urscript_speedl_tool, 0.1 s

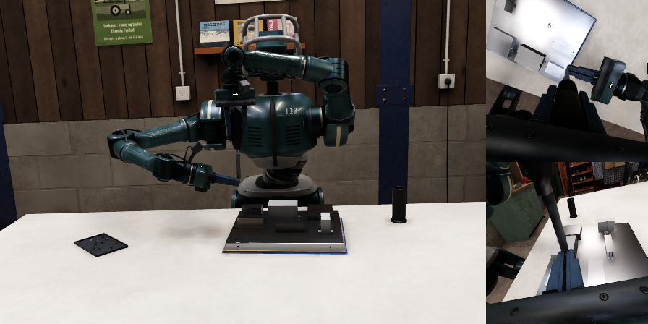R -41 368 1416, 96 27 11, 11 0 -99, 2. L -29 218 1417, 0 100 0, -99 0 -11, 33. Base. Camera 1279, -1 21 98, 100 5 0

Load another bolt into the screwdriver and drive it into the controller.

speedl(in_tool([0.004, -0.001, -0.005, 0.12, 0.00, -0.03]), a=5) # right
rq_move(255) # right
speedl(in_tool([0.000, 0.000, 0.000, 0.00, 0.00, 0.00]), a=5) # left
rq_move(220) # left
set_base([0.000, 0.000, 0.00])
